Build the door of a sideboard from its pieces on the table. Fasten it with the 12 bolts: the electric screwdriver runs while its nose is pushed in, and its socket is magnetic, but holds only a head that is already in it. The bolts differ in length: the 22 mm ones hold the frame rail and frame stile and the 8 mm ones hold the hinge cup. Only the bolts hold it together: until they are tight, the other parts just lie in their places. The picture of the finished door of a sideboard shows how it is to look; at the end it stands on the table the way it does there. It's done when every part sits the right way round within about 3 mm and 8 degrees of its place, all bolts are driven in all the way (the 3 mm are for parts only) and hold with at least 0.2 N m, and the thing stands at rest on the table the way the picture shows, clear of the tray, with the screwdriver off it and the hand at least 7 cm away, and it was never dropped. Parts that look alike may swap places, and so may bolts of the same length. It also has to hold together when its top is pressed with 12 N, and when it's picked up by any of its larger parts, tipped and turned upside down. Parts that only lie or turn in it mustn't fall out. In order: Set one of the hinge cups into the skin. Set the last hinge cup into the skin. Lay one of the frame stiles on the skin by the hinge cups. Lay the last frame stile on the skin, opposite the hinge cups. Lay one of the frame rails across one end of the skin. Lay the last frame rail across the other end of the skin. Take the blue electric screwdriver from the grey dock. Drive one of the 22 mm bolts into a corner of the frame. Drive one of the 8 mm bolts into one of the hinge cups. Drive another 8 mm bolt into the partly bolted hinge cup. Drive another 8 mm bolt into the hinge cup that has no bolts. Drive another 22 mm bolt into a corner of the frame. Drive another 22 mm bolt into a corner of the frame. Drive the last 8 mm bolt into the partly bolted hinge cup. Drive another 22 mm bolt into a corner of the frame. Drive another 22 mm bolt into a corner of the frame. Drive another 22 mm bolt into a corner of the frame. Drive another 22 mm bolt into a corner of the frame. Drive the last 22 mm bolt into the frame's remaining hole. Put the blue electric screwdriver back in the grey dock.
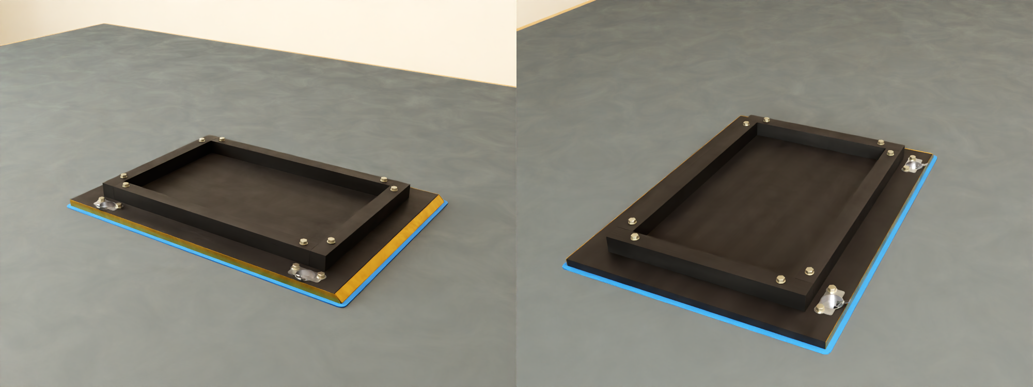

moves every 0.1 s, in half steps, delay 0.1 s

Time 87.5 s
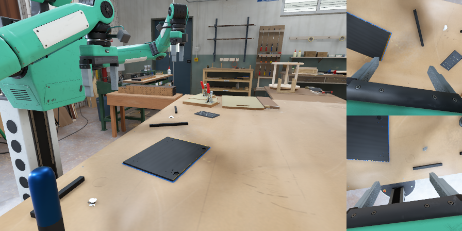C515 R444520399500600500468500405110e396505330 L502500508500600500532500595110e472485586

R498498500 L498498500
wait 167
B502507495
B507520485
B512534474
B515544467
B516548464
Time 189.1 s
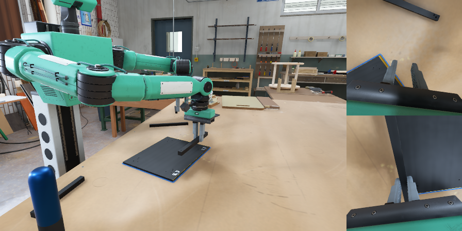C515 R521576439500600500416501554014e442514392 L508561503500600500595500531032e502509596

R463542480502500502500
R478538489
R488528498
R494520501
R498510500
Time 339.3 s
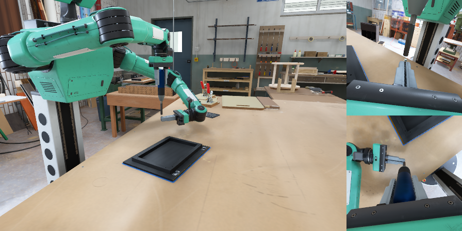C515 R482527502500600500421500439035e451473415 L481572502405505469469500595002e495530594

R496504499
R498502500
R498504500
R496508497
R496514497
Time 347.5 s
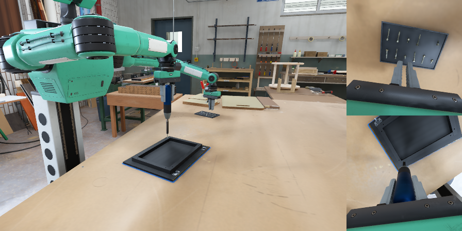C515 R490542472500600500421500438035e443482392 L565583595501600500427500569009e480501626

hold
hold
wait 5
R496496499
R496492499
R496492499
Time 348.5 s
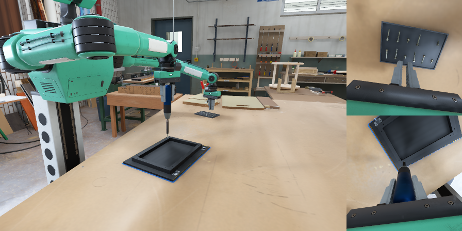C515 R490542472500600500421500438035e443482392 L565583595501600500427500569009e480502626

R498492498
hold
R496498499
R496500499
R498498500
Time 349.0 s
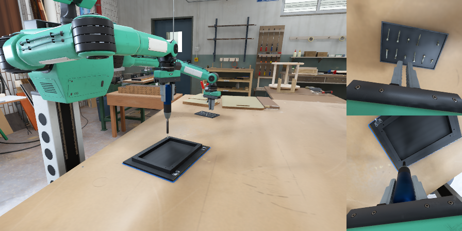C515 R490541472500600500421500438035e443482392 L565583595501600500427500569009e480501626

R498498500
hold
R496498499
hold
hold
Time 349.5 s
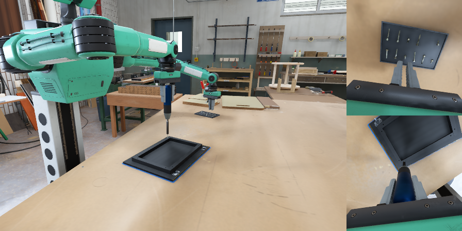C515 R490542472500600500421500438035e443482392 L565583595501600500427500569009e480501626

hold
hold
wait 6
R498500500 L498502502
R496506499 L498508502
R496508499 L498518502
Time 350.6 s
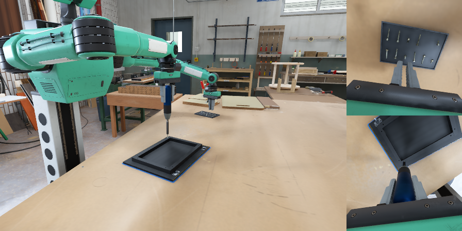C515 R490542472500600500421500438035e443483392 L565584596501600500427500569009e480502626

R496506499 L498526502500498500500
R498504500 L498524500
R498502500 L496514499
R496500499 L496506499
R496502499 L498506500e510498492
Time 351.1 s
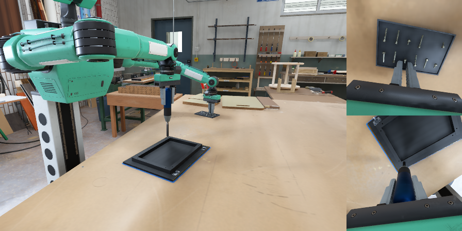C515 R490545472500600500421500438035e443484392 L565590596500600500427500568009e481503624

R496506499 L498504500
R498510498 L498502500
R500512498 L498504502
hold
hold
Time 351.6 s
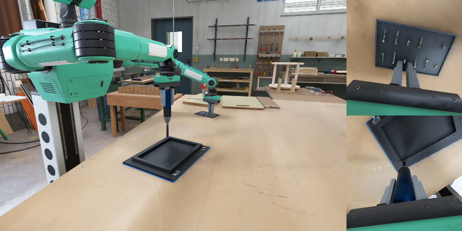C515 R490547472500600500421500438035e443485392 L565591596500600500427500568009e481503624

hold
hold
hold
hold
L498504500502500500497
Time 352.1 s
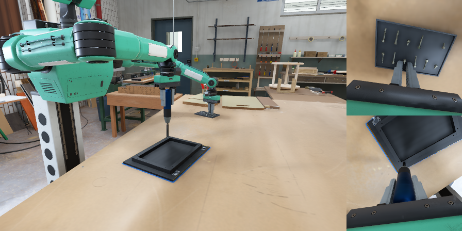C515 R490546472500600500421500438035e443485392 L565591596500600500427500568009e481503624

hold
L500504498500502500497
hold
hold
hold
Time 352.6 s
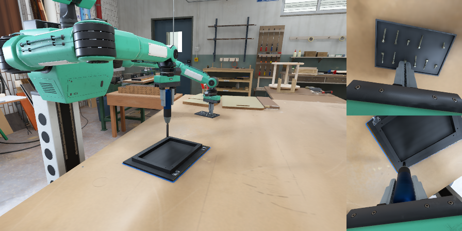C515 R490546472500600499421500438035e443485392 L565591596500600500427500569002e482503624

hold
hold
hold
hold
hold
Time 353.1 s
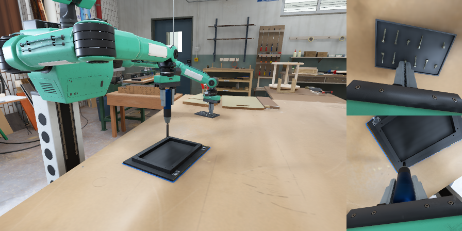C515 R490547472500600499421500438035e443485392 L565591596500600500427500569002e482503624

hold
hold
hold
hold
hold
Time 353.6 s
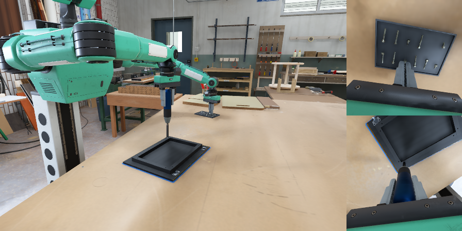C515 R490547472500600499421500438035e443485392 L565591596500600500427500569002e482503624

hold
R498506500 L498502498
R498510500 L498496498
R498512500 L498484498
L496470497
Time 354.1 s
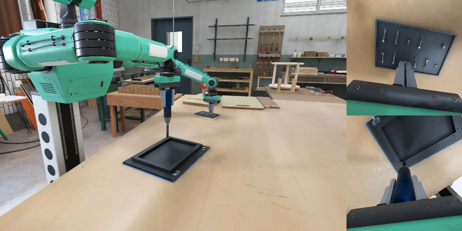C515 R490547472500600499421499438035e443485392 L565591596500600500427500569002e482503624

R496510499 L485464485499500504500
L463470462495504515500
L445478440491510525500
L433486425488512530500
L429490418485512534500
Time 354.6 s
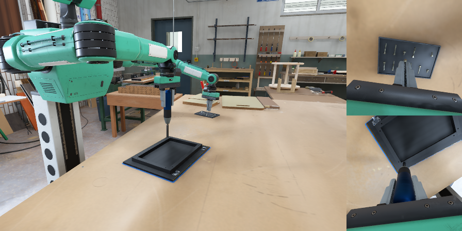C515 R490547472500600499421499438034e443485392 L558584588490599497430495571002e481501625

L425490418485512534500
L423490417485512534500
L421492415483512533500e520508480
Re500504500 L423492415481510533500
L427488416481510533500
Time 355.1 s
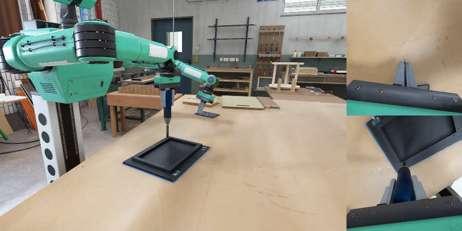C515 R490547472500600499421499438034e443485392 L537582566459590487442485580002e484503621

L429486418481510533500
L428488420481510533500
R496508499 L428488422480510531500
L431486419480508531500
L431484417480508531500e523522466
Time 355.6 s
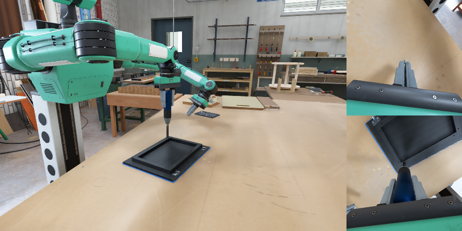C515 R490548472500600499421499438034e443485392 L517579545433571479455484588002e489508615

R498508500 L429486416479508533500
L429486416478506530500
L433486419478504530500
L432482421478504530500
L432484421478504530500e514536460
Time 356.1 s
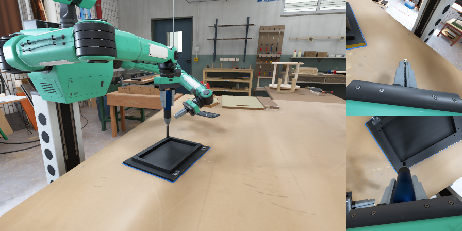C515 R490548472500600499421499438034e443485392 L498575522414543473465490593002e493516607

L436486424478502526500
L445488436481502523500
L460492453486500518500
L475494471492500511500
L485496483495500505500
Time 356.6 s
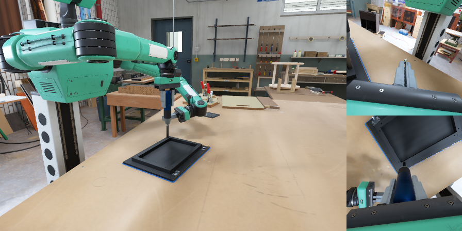C515 R490548472500600499421500438034e443485392 L482572504406516470469499595002e496526597

hold
hold
hold
hold
hold
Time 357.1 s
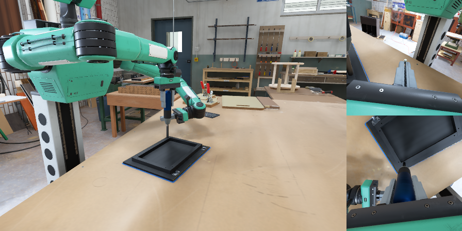C515 R490548472500600499421499438034e443485392 L481572502406513469469500595002e496527596

hold
hold
hold
hold
hold
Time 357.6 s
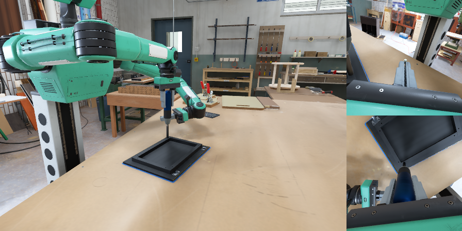C515 R490548472500600499421499438034e443485393 L481572502406514469469500595002e496527596

hold
hold
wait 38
R498500500
R498492502
R496482501
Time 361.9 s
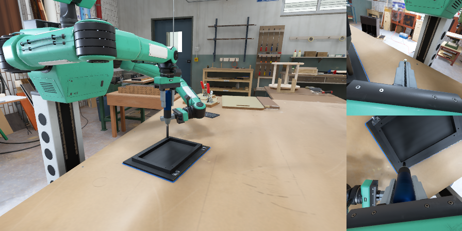C515 R490547472500600499421499438034e443484393 L481572502406514469469500595002e496527596

R495472503
R494454511
R489448524 L496498499500500500500
R484448548
R480448569
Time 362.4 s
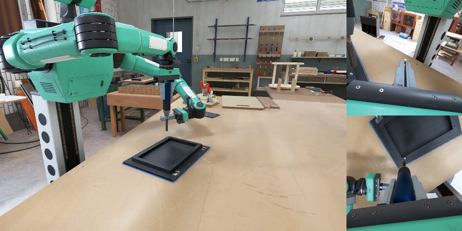C515 R489538476500600500421500439034e444480394 L481572502406513469469500595002e496527596

R478448577
R476448579
R477452575
R479460565
R484482542
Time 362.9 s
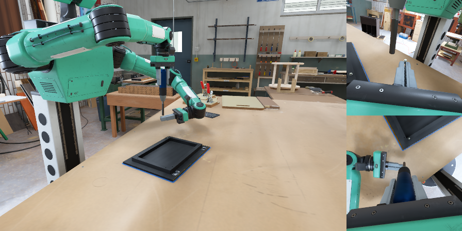C515 R484525498500600499421499438034e449472410 L481572502406513469469500595002e496527596

R488500520
R495508505
R496506499
R496502497
hold
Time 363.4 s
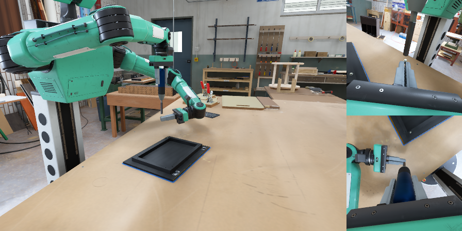C515 R483526502500600500421500438034e450472415 L481572502406513469469500595002e496527596

hold
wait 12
R494502501
R491508502
R491508502
R492506500 L498496500
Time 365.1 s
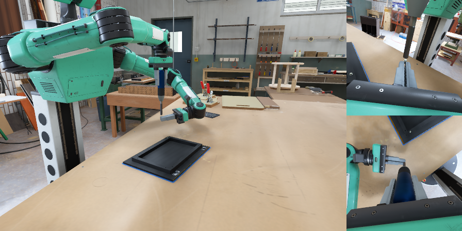C515 R482528502500600500421500439034e450473415 L481572502406513469469500595002e496527596

R494504501
R496502499
R496504499
R496510499
R494514499
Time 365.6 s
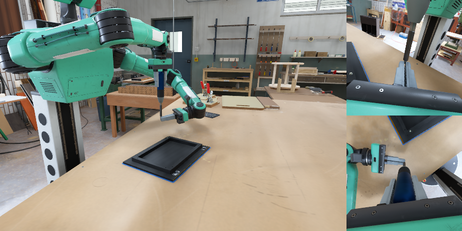C515 R481530503500600500421500438034e451474415 L481572502406514469469500595002e496527596

R494516499
hold
R496508499
R496508499
hold
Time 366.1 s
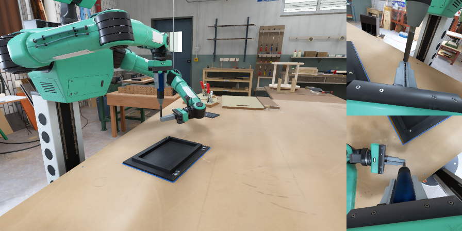C515 R481531503501600500421500438034e451475414 L481572502406515470469500595001e496527596

R496502497
R496496497
R496496499
hold
hold
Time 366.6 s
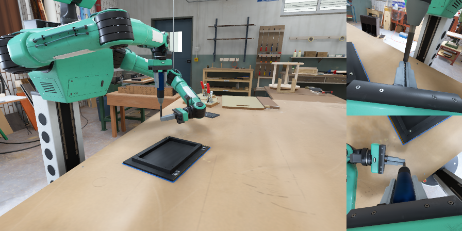C515 R481530502501600500421500438034e451474414 L481572502406514470469500595001e496527596

hold
hold
hold
L496496499500500502506
hold
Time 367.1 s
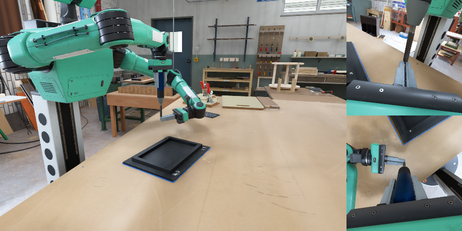C515 R481531502500600500421500438034e451474415 L481572502406514469469500595001e496527596

hold
L498494500
L498494500500500500506
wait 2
L498496500500500502500
hold
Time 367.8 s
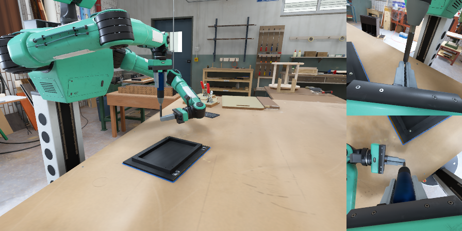C515 R481531502500600500421500438034e451474415 L481572502406514470469500595002e496527596

hold
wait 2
R496500499
R494494499
R496488499
R498490500 L498496500
